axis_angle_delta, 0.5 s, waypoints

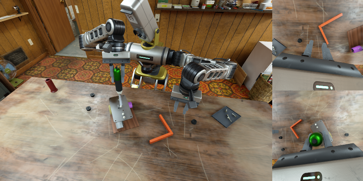R 485 -13 291, 40 14 -91, 34 -94 0, 31. L 460 279 171, 0 0 -100, 0 -100 0, 30. Base. Camera 871 215 635, -69 -25 -68, -34 94 -1

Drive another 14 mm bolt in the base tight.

right position: -0.2 -0.5 -0.8; rotation: 0.01 -0.91 -0.43 0.5; gripper: 0.0
left position: 0.1 0.0 0.0
base: 0.1 0.0 0.0
